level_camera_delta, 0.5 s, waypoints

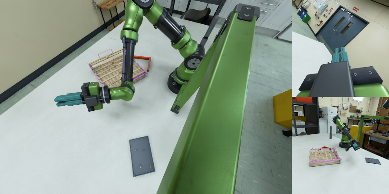R -283 293 144, -94 -19 -27, 0 -82 57, 6. Camera 528, 0 88 47, 100 0 0

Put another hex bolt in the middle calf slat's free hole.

R480490580558494534498
